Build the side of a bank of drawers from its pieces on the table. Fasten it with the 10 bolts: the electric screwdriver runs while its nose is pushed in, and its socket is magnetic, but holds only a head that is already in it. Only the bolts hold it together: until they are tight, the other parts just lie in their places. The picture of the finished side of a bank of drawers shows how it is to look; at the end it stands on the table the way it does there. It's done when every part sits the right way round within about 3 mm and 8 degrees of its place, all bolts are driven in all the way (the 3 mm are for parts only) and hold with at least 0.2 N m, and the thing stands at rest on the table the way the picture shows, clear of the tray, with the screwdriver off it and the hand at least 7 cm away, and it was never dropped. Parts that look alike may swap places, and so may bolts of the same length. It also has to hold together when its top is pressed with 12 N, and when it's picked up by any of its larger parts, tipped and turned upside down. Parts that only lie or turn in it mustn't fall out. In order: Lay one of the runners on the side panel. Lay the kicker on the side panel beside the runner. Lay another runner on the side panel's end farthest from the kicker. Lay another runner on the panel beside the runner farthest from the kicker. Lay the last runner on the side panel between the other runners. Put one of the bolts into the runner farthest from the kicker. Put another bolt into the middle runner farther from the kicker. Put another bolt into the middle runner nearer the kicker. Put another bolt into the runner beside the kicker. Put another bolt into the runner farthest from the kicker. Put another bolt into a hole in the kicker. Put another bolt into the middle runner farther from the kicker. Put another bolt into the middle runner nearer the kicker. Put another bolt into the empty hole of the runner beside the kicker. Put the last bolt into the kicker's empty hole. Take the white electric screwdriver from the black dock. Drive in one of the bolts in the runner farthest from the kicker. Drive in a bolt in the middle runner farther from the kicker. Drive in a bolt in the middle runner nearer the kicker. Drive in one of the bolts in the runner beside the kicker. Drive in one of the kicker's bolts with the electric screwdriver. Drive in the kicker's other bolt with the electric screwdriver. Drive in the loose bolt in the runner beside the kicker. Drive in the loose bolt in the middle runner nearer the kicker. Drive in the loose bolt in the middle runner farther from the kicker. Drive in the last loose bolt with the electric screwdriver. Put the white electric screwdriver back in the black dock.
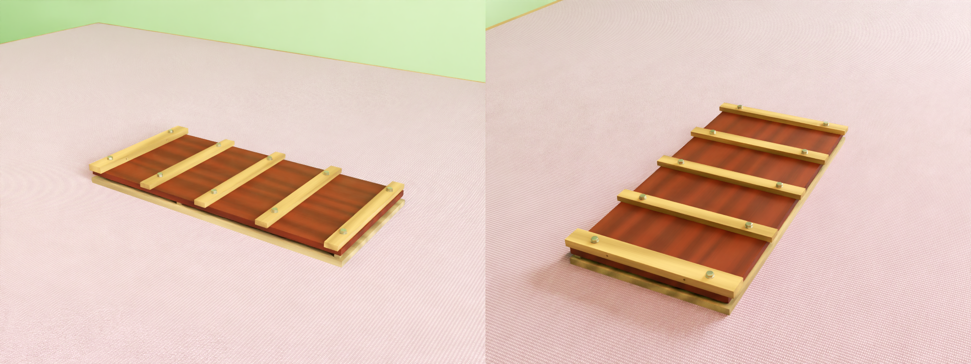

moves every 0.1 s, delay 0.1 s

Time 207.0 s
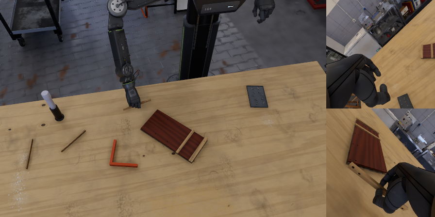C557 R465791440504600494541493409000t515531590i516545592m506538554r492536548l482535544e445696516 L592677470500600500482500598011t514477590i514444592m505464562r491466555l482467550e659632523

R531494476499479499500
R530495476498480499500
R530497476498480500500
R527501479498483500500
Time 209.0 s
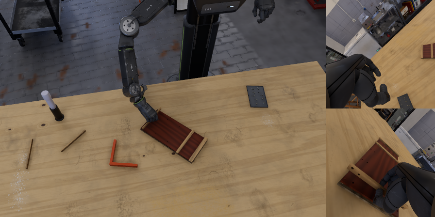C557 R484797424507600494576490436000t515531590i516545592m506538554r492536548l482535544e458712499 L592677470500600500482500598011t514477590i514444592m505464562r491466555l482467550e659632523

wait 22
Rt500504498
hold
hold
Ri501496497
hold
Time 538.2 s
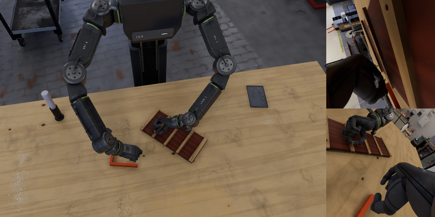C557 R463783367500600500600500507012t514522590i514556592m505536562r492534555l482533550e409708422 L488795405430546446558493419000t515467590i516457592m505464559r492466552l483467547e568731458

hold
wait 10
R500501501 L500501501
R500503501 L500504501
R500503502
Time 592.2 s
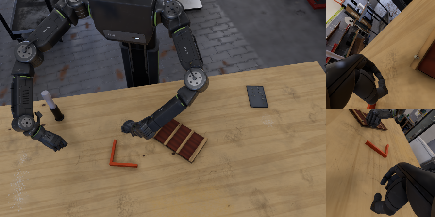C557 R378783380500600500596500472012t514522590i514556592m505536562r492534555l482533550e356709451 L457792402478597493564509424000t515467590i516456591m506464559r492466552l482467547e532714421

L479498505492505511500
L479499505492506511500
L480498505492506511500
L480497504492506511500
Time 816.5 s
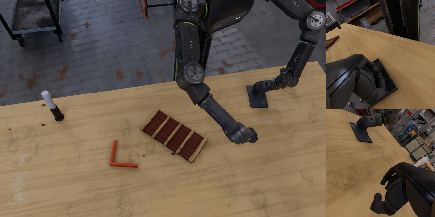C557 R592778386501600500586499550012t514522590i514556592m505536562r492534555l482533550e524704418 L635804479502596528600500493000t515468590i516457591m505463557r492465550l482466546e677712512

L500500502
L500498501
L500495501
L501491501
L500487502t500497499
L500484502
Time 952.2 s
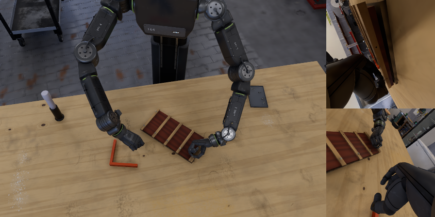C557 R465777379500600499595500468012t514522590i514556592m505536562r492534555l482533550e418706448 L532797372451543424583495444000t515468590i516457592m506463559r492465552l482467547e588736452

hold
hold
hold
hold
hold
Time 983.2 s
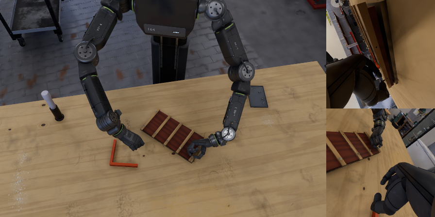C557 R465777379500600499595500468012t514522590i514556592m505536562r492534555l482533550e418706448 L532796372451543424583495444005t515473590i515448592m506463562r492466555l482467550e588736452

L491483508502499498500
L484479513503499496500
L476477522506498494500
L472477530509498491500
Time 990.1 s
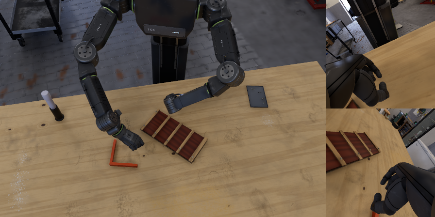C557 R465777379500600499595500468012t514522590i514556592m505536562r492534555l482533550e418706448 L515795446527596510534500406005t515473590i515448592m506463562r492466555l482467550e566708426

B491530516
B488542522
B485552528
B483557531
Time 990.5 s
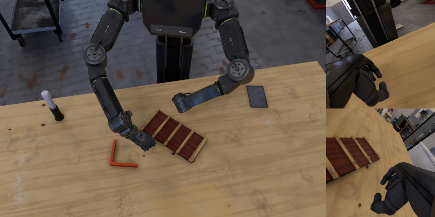C557 R482777378501600499596499472012t514522590i514556592m505536562r492534555l482533550e433706446 L529795447527596511538500408005t515473590i515448592m506463562r492466555l482467550e583708430

B483557531
B485553529
B487546525
B490535519
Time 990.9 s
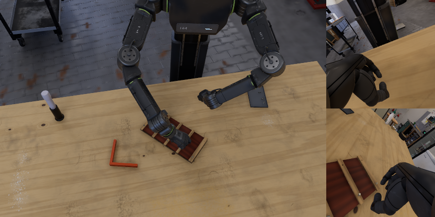C557 R522777381500600499598500480012t514522590i514556592m505536562r492534555l482533550e464706443 L562795454525596513546500411005t515473590i515448592m506463562r492466555l482467550e615708441

B494522512
B497510506
B498510505
B498521511
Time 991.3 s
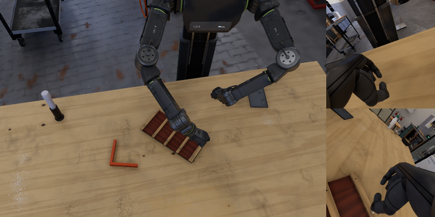C557 R539777383500600499599500484012t514522590i514556592m505536562r492534555l482533550e479706443 L576795457524596514550500413005t515473590i515448592m506463562r492466555l482467550e629709447

B497536518
B495548524
B494556528
B494559530
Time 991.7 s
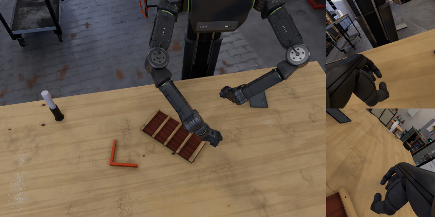C557 R558777384501600500599499489012t514522590i514556592m505536562r492534555l482533550e497706441 L592795460524596515554500416005t515473590i515448592m506463562r492466555l482467550e648708452

B494558529
B494553526
B495544522
B497533517
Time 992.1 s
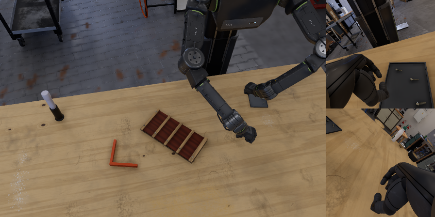C557 R596777388500600499600500498012t514522590i514556592m505536562r492534555l482533550e529706440 L623795467522596517561500421005t515473590i515448592m506463562r492466555l482467550e678708464

B498519510
hold
hold
hold
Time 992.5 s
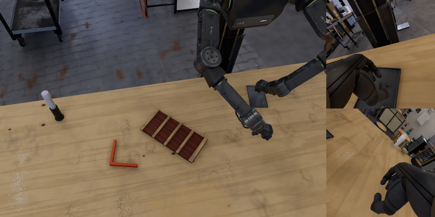C557 R611777391500600499600500501012t514522590i514556592m505536562r492534555l482533550e541706441 L635795471521596518564500423005t515473590i515448592m506463562r492466555l482467550e689709469

hold
hold
hold
hold
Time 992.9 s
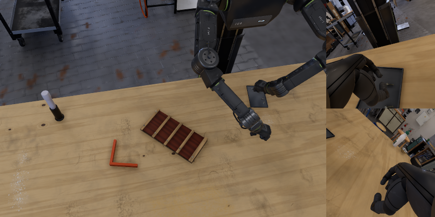C557 R609777391500600499600500501012t514522590i514556592m505536562r492534555l482533550e541706441 L634795471522596518564500423005t515473590i515448592m506463562r492466555l482467550e689708469

hold
hold
hold
hold
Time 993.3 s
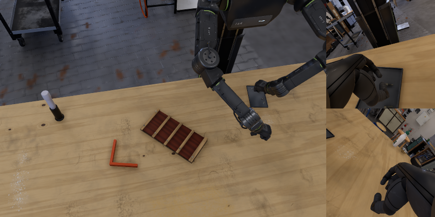C557 R609777391500600499600500501012t514522590i514556592m505536562r492534555l482533550e541706441 L634795471522596518564500423005t515473590i515448592m506463562r492466555l482467550e689708469

hold
hold
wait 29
L500500501
L501504502
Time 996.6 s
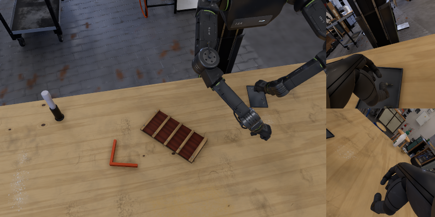C557 R609777391500600499600500501012t514522590i514556592m505536562r492534555l482533550e541706441 L634795471522596518564500423005t515473590i515448592m506463562r492466555l482467550e689708469

L502509503
L502514504
L503518505
L502518505
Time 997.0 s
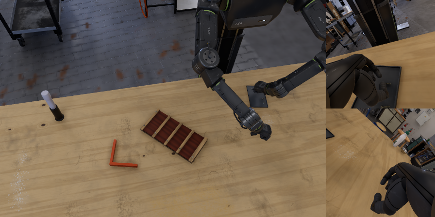C557 R609777391500600499600500501012t514522590i514556592m505536562r492534555l482533550e541706441 L634798471522596518564500423005t515473590i515448592m506463562r492466555l482467550e689710470

L502516504
L501512502
L500508501500500501500
hold
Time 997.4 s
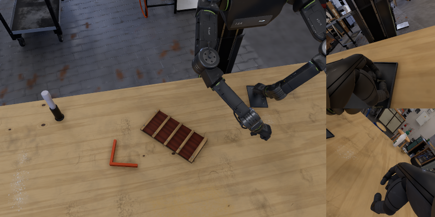C557 R609777391500600499600500501012t514522590i514556592m505536562r492534555l482533550e541706441 L635804472522596518564500423004t515473590i515448591m506463562r492466555l482467550e687714471

hold
Lt499496501i500504501
hold
Li500504501
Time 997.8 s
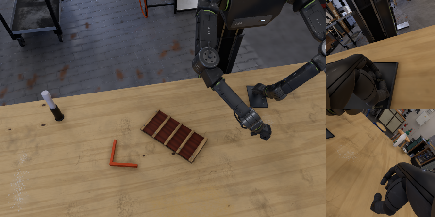C557 R609777391500600499600500501012t514522590i514556592m505536562r492534555l482533550e541706441 L635804472521596518564501423002t515471590i515451591m506463562r492466555l482467550e687715471

Lt499498501i500504501
L501502501t499498500i500504500
Lt499498501i500504500
Lt499497501
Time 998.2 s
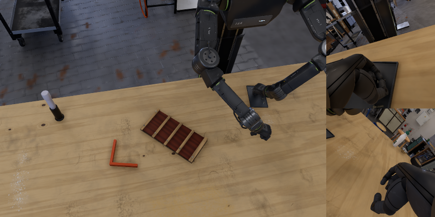C557 R609777391500600499600500501012t514522590i514556592m505536562r492534555l482533550e541706441 L635804472521596518564501423000t515468590i516455591m506463562r492466555l482467550e687715471

Lt500501500i500501500
Lt500499499i501502499m499500498r500500499l500500498
Lm500500497r500500497
Li500502499l501500498
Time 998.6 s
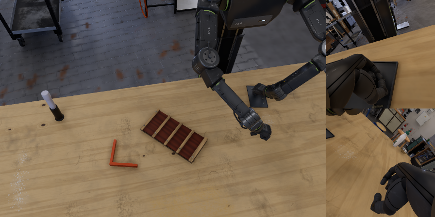C557 R609777391500600499600500501012t514522590i514556592m505536562r492534555l482533550e541706441 L635804472521596518564501423000t515468589i516457591m505463561r492466555l482467549e687715471

Lt500498500m500500497r500500498l501500498
Lr500499498
Lm500500498l500500498
Ll500499499
Lm500500499r500500499l500499499
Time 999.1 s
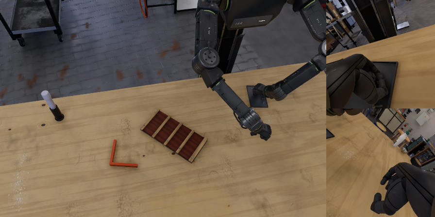C557 R609777391500600499600500501012t514522590i514556592m505536562r492534555l482533550e541706441 L635804472521596518564501423000t515468589i516457591m506463557r492465551l482467546e687715471

hold
L500500501
L500497501
L500493501
L500489501
L500485501
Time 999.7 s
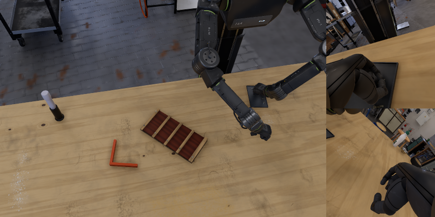C557 R609777391500600499600500501012t514522590i514556592m505536562r492534555l482533550e541706441 L635803472521596518564501423000t515467590i516456591m506463557r492465550l482466546e688714471

L500484502t500498499
L500485502
L500488501
hold
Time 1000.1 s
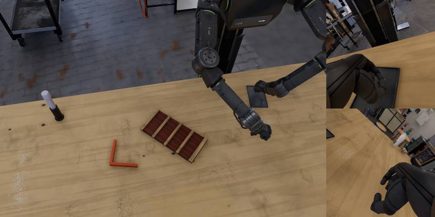C557 R609777391500600499600500501012t514522590i514556592m505536562r492534555l482533550e541706441 L635797472521596518564501423000t515467590i516457591m506463557r492465550l482466546e690711470

L500497501
hold
hold
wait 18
Li500502500
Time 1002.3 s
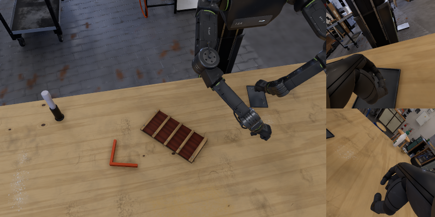C557 R609777391500600499600500501012t514522590i514556592m505536562r492534555l482533550e541706441 L635796472521596518564501423000t515467590i516457591m506463557r492465550l482466546e690710470

hold
Lt500497498
hold
Li501503498
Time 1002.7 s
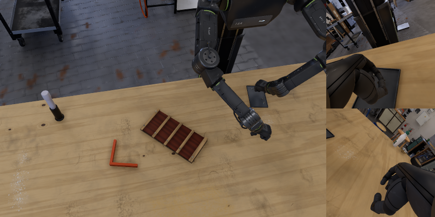C557 R609777391500600499600500501012t514522590i514556592m505536562r492534555l482533550e541706441 L635796472521596518564501423000t515467590i516457592m506463556r492465550l482466546e690710470

hold
Lt501497499
hold
hold
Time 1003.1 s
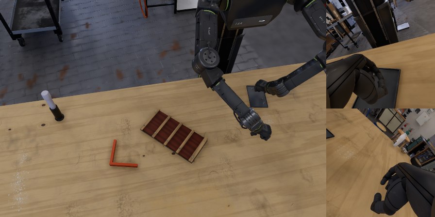C557 R609777391500600499600500501012t514522590i514556592m505536562r492534555l482533550e541706441 L635796472521596518564501423000t515467590i516457592m505463556r492465550l482466546e690710470

hold
hold
hold
hold
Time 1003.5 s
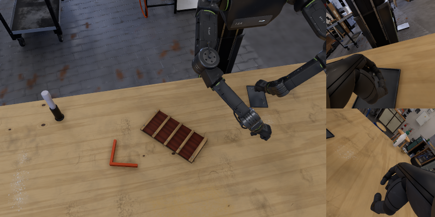C557 R609777391500600499600500501012t514522590i514556592m505536562r492534555l482533550e541706441 L635796472521596518564501423000t515467590i516457592m505463556r492465550l482466546e690710470

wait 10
R497500502 L500498501i500502499
R492501504 L500495501t501498499
R485502507 L498492500499500501500m500500501r500500501
R477503509500499500500 L497491498498500502500l500500501
R470504511 L494491497497501504500
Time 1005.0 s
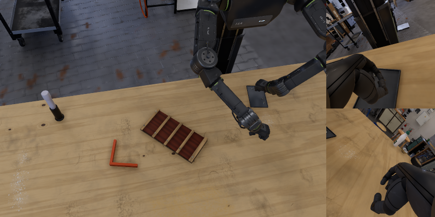C557 R607778392500600499600500501012t514522590i514556592m505536562r492534555l482533550e539706441 L635795472521596518564501423000t516467590i516457592m505463557r492465550l482466546e691709470

R465504512500498500500 L491493496496501506500t500499500m500500501
R463504513 L489495494495502508500r500500501
R462504513e470498509 L488497493494502509500m500500501l500501501
R461504513501499500500 L488498493493502510500t500498499i500501499
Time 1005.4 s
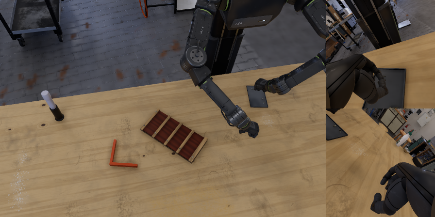C557 R596779396501600499600499503012t514522590i514556592m505536562r492534555l482533550e527706444 L632793470515598513563501422000t516468590i516457592m505463558r492465551l482466546e692708471

R461504513 L487498492493502510500m500500501
R462505513501498500500 L488498492493502511500
R462505513 L488498492493502511500
R463505512 L488498493493502510500
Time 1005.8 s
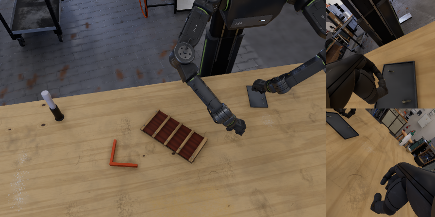C557 R582781400501600499600499504012t514522590i514556592m505536562r492534555l482533550e516706448 L627792467503600505560502420000t515467590i516457592m506463559r492466552l482467547e693708471

R465504511500499500500 L488498493493502510500
R470503510e484498510 L488498493493502510500
R476501508500499501500 L488498492492501511500
R484500505 L489499492492501510500
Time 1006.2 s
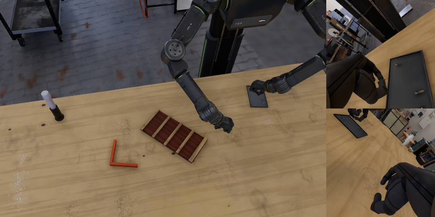C557 R569783404501600499600499505012t514522590i514556592m505536562r492534555l482533550e507706453 L622791464490599497558503418000t515467590i516457592m506463559r492466552l482467547e694710473

L489499493493502510500
R498500502 L489499493493502510500
L488498493493502511500
L488498493493502511500
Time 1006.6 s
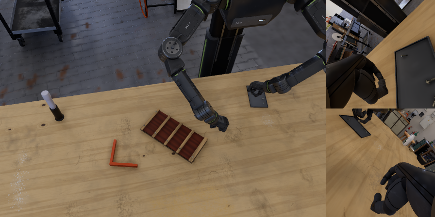C557 R565783405500600499600500506012t514522590i514556592m505536562r492534555l482533550e505705455 L618791461478597488556503417000t515467590i516457592m506463559r492466552l482467547e694712474

L488498493492502511500
L488498493493502510500
L487499493493502510500
L487499493493502510500
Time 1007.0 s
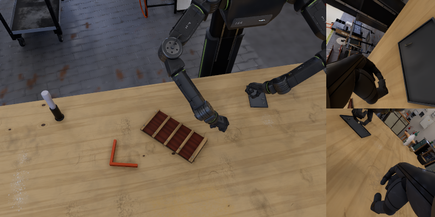C557 R565783405500600500600500506012t514522590i514556592m505536562r492534555l482533550e505705455 L613790457465592481553503415000t515467590i516457592m506463559r492466552l482467547e695715476

L487499492492502510500
L487499492492502510500
L487499492493502511500
L488499492493502511500
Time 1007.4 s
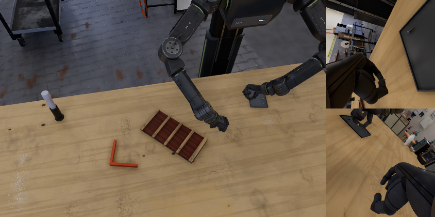C557 R565783405500600500600500506012t514522590i514556592m505536562r492534555l482533550e505705455 L608790454453585474550501414000t515467590i516457592m506463559r492466552l482467547e694719478

L488499492493501510500
L488499493493501510500
L488499493493502510500
L488499493493502510500
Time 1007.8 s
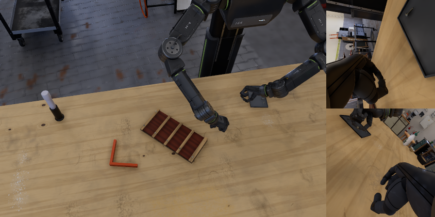C557 R565783405500600500600500506012t514522590i514556592m505536562r492534555l482533550e505705455 L603790451443576469548501413000t515467590i516457592m506463559r492466552l482467547e692724480

L488499492493502511500
L488499493492502511500
L488500493492502510500
L488500493493501510500
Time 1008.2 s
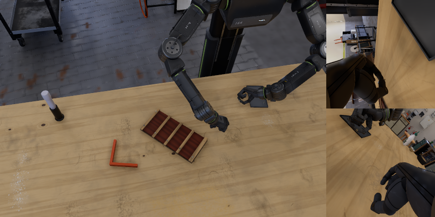C557 R565783405500600500600500506012t514522590i514556592m505536562r492534555l482533550e505705455 L598789447432564465546499411000t515467590i516457592m506463559r492466552l482467547e690729482

L488499493493501510500
L489499492493501510500
L489500493493501509500
L490500494494501508500
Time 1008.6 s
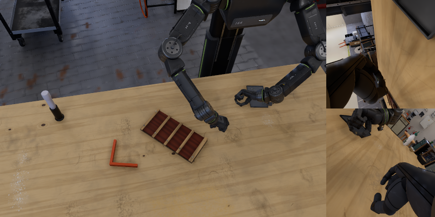C557 R565783405500600500600500506012t514522590i514556592m505536562r492534555l482533550e505705455 L593789444424553461544497410000t516467590i516457592m506463559r492466552l482467547e686734484

L493499495495501507500
L496499498
L498499499
hold
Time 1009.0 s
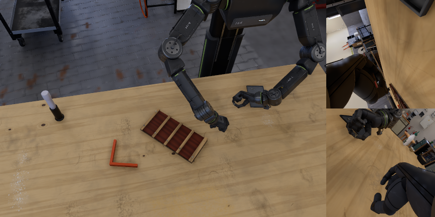C557 R565783405500600500600500506012t514522590i514556592m505536562r492534555l482533550e505705455 L590789442420543459543495410000t516467590i516457592m506463559r492466552l482467547e682737485

L500499501
hold
hold
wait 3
B500496500
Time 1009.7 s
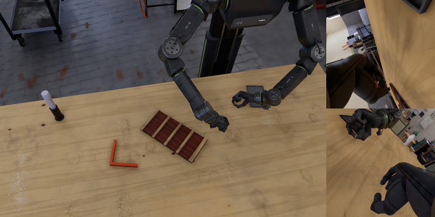C557 R565783405500600500600500506012t514522590i514556592m505536562r492534555l482533550e505705455 L590789442420543459543495410000t516467590i516457592m506463559r492466552l482467547e682737485

B500489500
B500479501
B500470501
B500461501
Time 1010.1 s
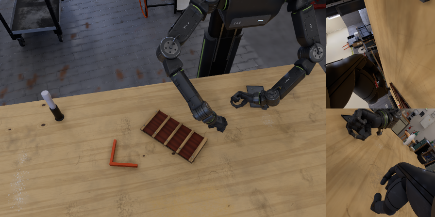C557 R561783404500600500600500506012t514522590i514556592m505536562r492534555l482533550e501705454 L586788441419543459543495410000t516467590i516457592m506463559r492466552l482467547e678737484

B500454501
B500447501
B500443501
B501439502
